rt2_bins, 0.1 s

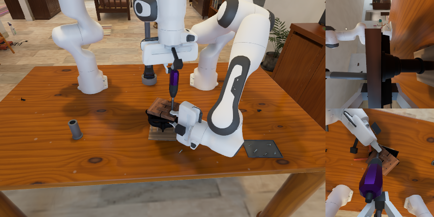R 469 79 330, 0 0 -100, 18 -98 0, 0. L 522 94 133, -64 -77 0, 0 0 -100, 34. Camera 1118 3 669, -78 6 -63, 7 100 1

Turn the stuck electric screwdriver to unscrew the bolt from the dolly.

0 128 128 128 128 128 128 255 128 128 128 128 128 128 255
